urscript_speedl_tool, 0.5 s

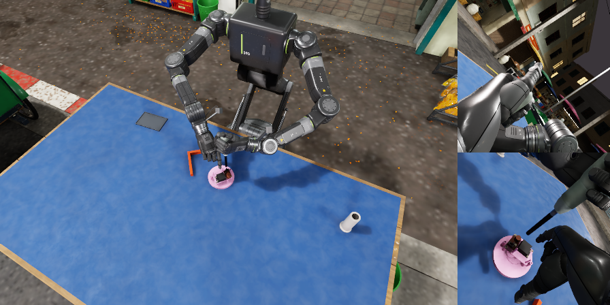R -75 954 665, 2 100 -5, 50 -6 -86, 69, tips 15 -10 124, 15 104 124, 6 43 74, -10 40 66, -21 39 59. L -64 765 658, -80 -23 55, 53 14 84, 0, tips 68 -94 79, 21 -42 82, 6 -32 72, -11 -30 68, -28 -41 71. Base. Camera 1065, -1 81 59, 100 1 0

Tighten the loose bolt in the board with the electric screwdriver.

speedl(in_tool([-0.007, -0.006, 0.050, -0.01, 0.01, -0.06]), a=5) # right
rq_move(71) # right
set_thumb([0.000, 0.000, 0.000]) # right
set_index([0.000, 0.000, 0.000]) # right
set_middle([0.000, 0.000, 0.000]) # right
set_ring([0.000, 0.000, 0.000]) # right
set_little([0.000, 0.000, 0.000]) # right
speedl(in_tool([-0.057, 0.012, -0.007, 0.00, 0.00, 0.00]), a=5) # left
rq_move(255) # left
set_thumb([0.000, 0.000, 0.000]) # left
set_index([0.000, 0.000, 0.000]) # left
set_middle([0.000, 0.000, 0.000]) # left
set_ring([0.000, 0.000, 0.000]) # left
set_little([0.000, 0.000, 0.000]) # left
set_base([0.000, 0.000, 0.000])
